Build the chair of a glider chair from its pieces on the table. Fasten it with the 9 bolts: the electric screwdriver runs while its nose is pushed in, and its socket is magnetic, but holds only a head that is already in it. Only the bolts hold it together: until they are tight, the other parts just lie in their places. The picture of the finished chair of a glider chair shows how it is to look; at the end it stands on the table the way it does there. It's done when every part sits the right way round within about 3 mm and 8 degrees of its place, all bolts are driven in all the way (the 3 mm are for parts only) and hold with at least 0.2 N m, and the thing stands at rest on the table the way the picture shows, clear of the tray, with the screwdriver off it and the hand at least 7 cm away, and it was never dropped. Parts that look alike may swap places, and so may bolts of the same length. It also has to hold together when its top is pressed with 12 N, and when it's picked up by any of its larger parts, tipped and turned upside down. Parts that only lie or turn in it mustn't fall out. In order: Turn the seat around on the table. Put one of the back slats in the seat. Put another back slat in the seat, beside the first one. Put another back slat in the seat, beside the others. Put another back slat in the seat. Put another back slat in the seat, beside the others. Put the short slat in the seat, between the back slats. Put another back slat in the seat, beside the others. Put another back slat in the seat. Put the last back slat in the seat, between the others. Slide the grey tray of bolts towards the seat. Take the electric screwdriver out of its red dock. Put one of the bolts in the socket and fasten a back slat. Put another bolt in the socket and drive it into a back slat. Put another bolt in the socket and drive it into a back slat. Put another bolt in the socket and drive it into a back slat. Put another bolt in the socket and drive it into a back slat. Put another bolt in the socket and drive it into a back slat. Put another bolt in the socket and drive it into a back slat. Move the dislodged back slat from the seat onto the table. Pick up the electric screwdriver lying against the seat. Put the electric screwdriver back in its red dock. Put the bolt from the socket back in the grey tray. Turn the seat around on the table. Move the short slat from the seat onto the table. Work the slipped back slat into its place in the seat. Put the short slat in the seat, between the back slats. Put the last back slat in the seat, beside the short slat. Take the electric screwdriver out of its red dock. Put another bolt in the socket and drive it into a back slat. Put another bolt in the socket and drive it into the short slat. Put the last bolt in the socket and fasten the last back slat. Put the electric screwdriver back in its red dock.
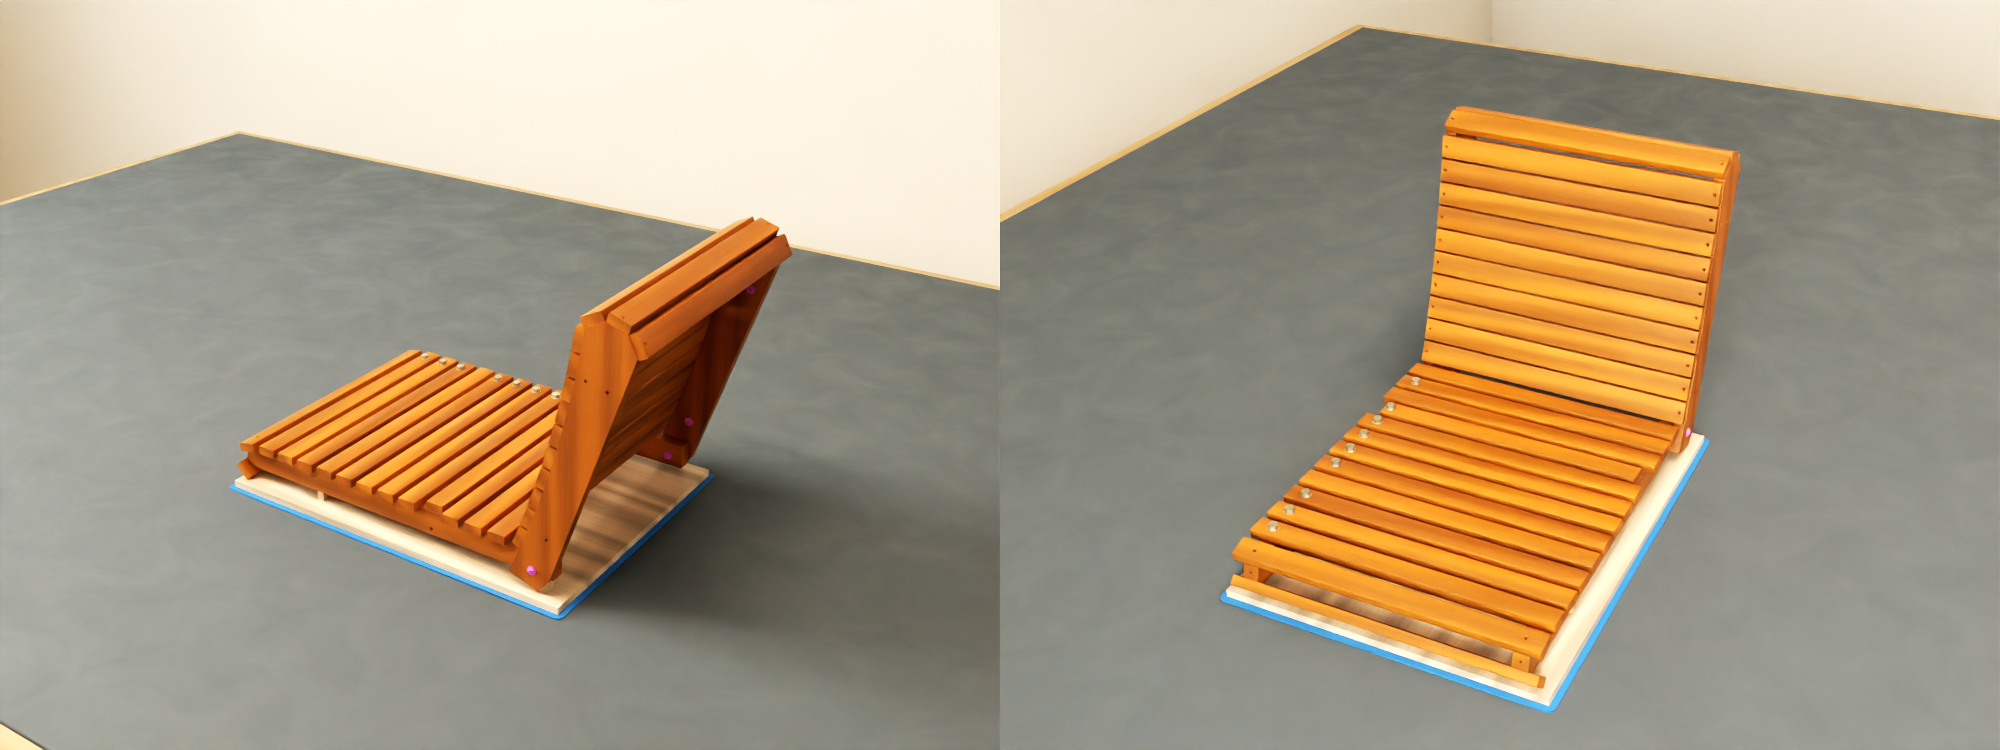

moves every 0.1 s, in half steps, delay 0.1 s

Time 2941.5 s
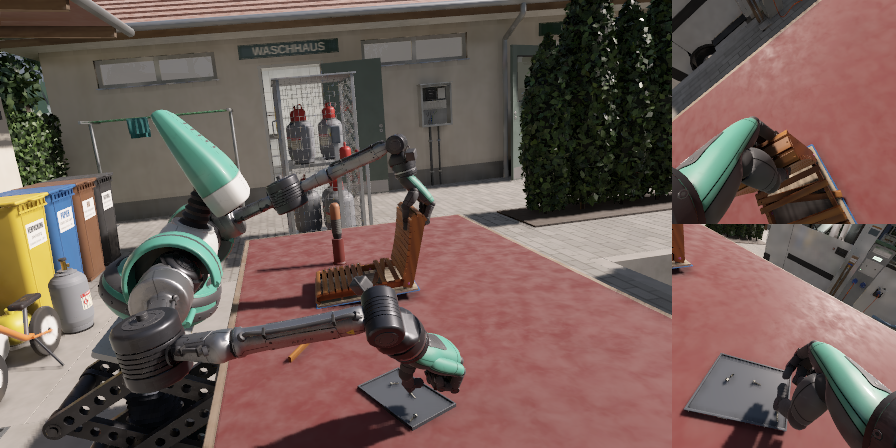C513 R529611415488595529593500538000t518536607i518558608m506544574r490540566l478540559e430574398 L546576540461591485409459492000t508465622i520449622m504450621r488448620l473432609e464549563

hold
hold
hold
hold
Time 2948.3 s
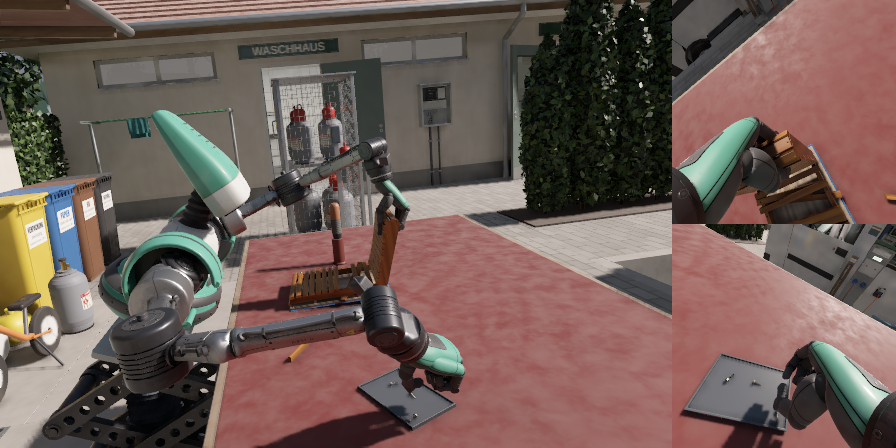C513 R529611415488595529593500538000t518536607i518558608m506544574r490540566l478540559e430575398 L529577539459590485410457492000t508465623i520450622m504450621r488448620l472433609e464550597

hold
hold
hold
hold
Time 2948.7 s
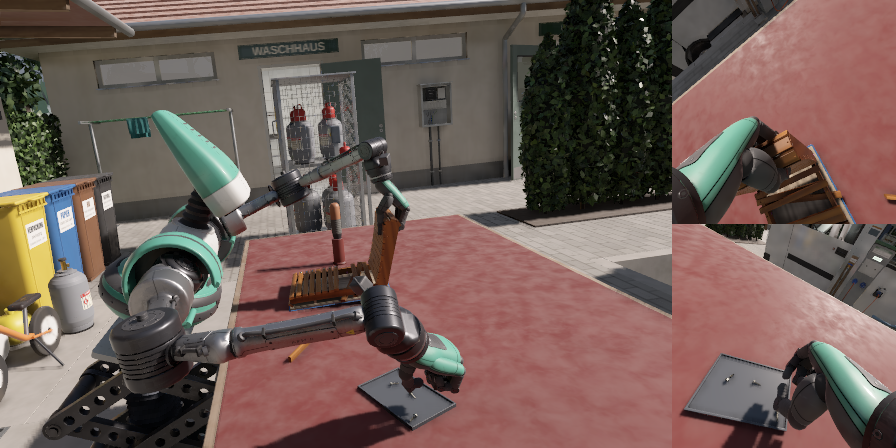C513 R529611415488595529593500538000t518536607i518558608m506544574r490540566l478540559e430575398 L529577539459590485410457492000t508465623i520450622m504450621r488448620l472433609e464550597

hold
hold
hold
hold
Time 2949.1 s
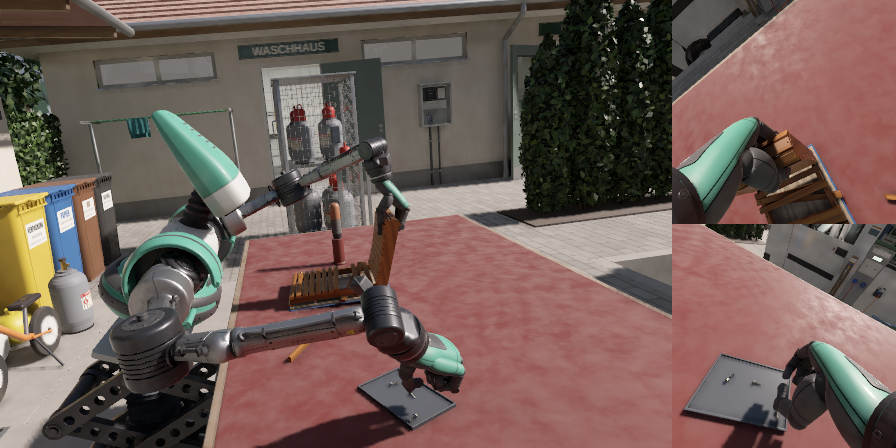C513 R529611415488595529593500538000t518536607i518558608m506544574r490540566l478540559e430575398 L529577539459590485410457492000t508465623i520450622m504450621r488448620l472433609e464550597

hold
hold
hold
hold
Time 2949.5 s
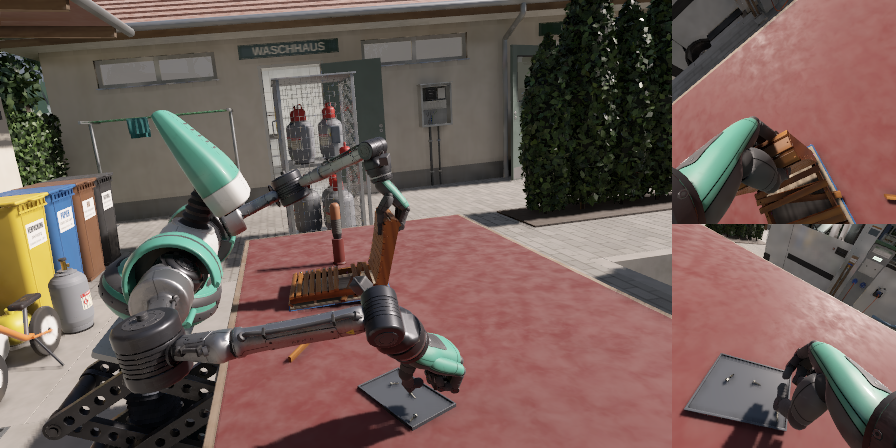C513 R529611415488595529593500538000t518536607i518558608m506544574r490540566l478540559e430575398 L529577539459590485410457492000t508465623i520450622m504450621r488448620l472433609e464550597

hold
hold
hold
hold
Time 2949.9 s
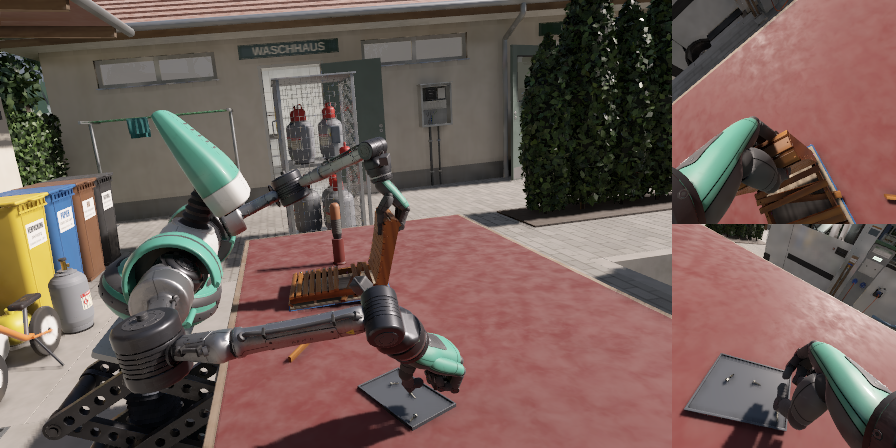C513 R529611415488595529593500538000t518536607i518558608m506544574r490540566l478540559e430575398 L529577539459590485410457492000t508465623i520450622m504450621r488448620l472433609e464550597

hold
hold
hold
hold
